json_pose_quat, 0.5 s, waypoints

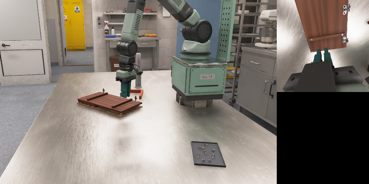R 390 94 90, 3 -3 -100, -71 -71 0, 12. Camera 513 1210 443, -16 -94 -29, -99 16 0
{"arm": {"position": [0.390, 0.094, 0.090], "rotation": [0.009, 0.923, -0.384, 0.022], "gripper": 0.012}}

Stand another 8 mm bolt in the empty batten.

{"arm": {"position": [0.360, 0.267, 0.095], "rotation": [0.083, 0.915, -0.283, 0.276], "gripper": 0.013}}
